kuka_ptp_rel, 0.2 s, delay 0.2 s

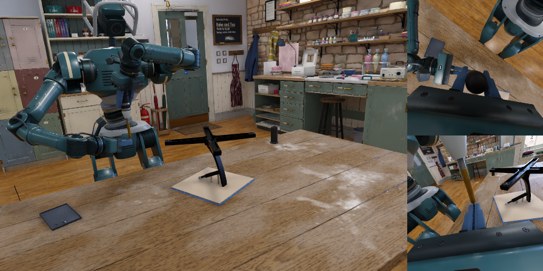R joints 43 40 -56 81 -45 81 -94, 404 -85 215, -40 89 -21, 91 41 0, 2. L joints 94 4 -82 74 -63 97 97, 393 -78 363, -41 -17 -90, -39 92 0, 34. Torso joints 462. Base. Camera 1445 -340 515, -84 47 -27, 50 86 -6

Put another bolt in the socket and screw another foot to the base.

R: GRIP(0.5)
L: PTP_REL {A1 0.81, A2 2.55, A3 -0.90, A4 4.60, A5 -1.51, A6 -5.43, A7 11.96}
L: GRIP(0.0)
